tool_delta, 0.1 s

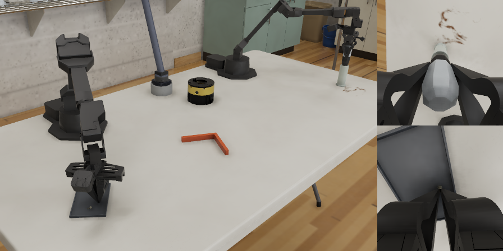R -236 688 901, 1 100 0, 99 -1 -12, 2. L 767 550 1866, -1 100 2, -51 1 -86, 33. Camera 703, 1 45 89, 100 -2 0

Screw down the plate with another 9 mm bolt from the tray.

R501501490500501501498 L500500489499500500496
